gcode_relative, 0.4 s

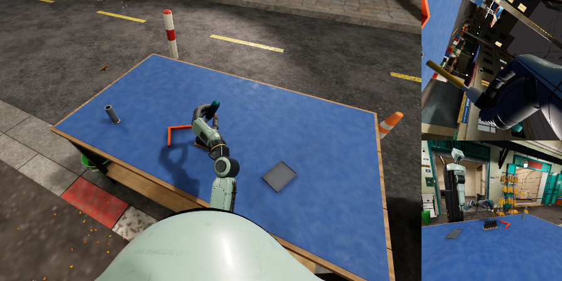R 656 -54 247, 94 -35 -5, 35 90 26, 24, tips 21 31 150, 28 74 150, 5 73 149, -17 70 146. Base. Camera 105 -8 786, 61 -6 -79, -10 -100 0

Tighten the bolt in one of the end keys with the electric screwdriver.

G91 G1 X22.7 Y40.2 Z0.1 A-10.7 B6.7 C-0.7 S8.5
M100 (thumb) -1.1 -0.1 0.1
